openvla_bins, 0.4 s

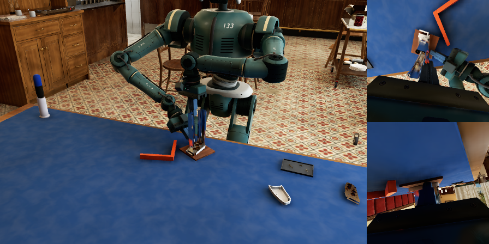R 37 80 1303, 51 80 -33, 78 -26 57, 0. L 40 -37 1222, 6 91 40, -68 -25 69, 0. Base. Camera 670, 1 -90 -44

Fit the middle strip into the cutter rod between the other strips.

128 128 128 128 128 128 6 129 130 129 128 128 128 0 128 128 128
